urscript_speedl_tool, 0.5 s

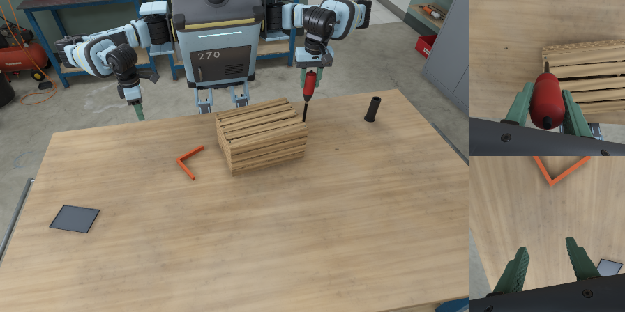R -366 664 856, 0 100 0, 30 0 -95, 52. L 228 587 881, 0 100 -1, -100 0 1, 37. Base. Camera 931, -3 73 69, 100 4 0

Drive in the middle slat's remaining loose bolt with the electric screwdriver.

speedl(in_tool([0.000, 0.000, 0.000, 0.00, 0.00, 0.00]), a=5) # right
rq_move(135) # right
speedl(in_tool([-0.111, 0.040, -0.002, 0.00, 0.00, 0.00]), a=5) # left
rq_move(192) # left
set_base([0.000, 0.000, 0.000])
